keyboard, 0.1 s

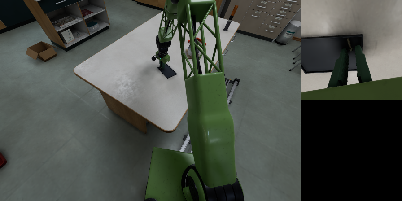R 96 720 844, 4 100 4, -67 -1 74, 17. Base. Head 10 55. Camera 724, 0 82 57, 100 0 0

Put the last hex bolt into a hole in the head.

> d1 f2
